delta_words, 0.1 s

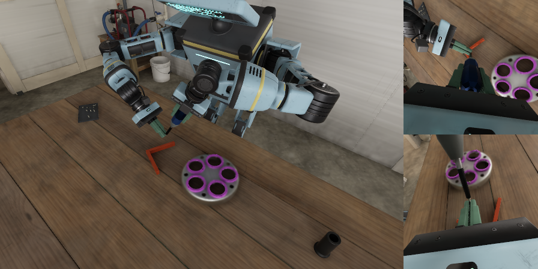R -130 591 660, 64 64 -43, -56 0 -83, 2. L -58 463 612, -41 87 28, 84 48 -25, 33. Base. Camera 713, 3 67 75, 100 -4 0

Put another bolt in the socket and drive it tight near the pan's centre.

R right 1 up 2 near 1 tipaway 0 close 2 L up 1 tipaway 0 close 33 B500500500
